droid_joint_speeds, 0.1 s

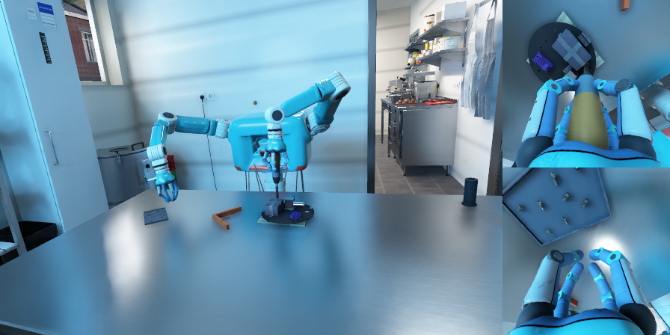R joints 99 66 -109 82 -59 59 53, 551 -334 59, 5 18 -98, -87 49 5, 16, tips 0 -15 123, 15 0 123, 0 14 123, -15 0 123. L joints 124 51 -110 98 -59 67 -31, 480 145 178, 5 -2 -100, 0 -100 2, 27, tips 0 22 122, 20 0 122, 0 -18 122, -19 0 122. Torso joints 326. Base. Camera 1597 447 483, -91 -33 -24, -32 94 -9

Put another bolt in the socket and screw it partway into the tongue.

[0.02, -0.19, -0.21, -0.57, 0.10, 0.23, 1.17, 0.87, 0.000, 0.000, 0.000, 0.000, 0.000, 0.000, 0.000, 0.000, 0.000, 0.000, 0.000, 0.000, 0.00, 0.01, 0.00, 0.01, 0.00, 0.00, 0.00, 0.90, 0.000, 0.000, 0.000, 0.000, 0.000, 0.000, 0.000, 0.000, 0.000, 0.000, 0.000, 0.000, 0.000, 0.000, 0.000, 0.00]
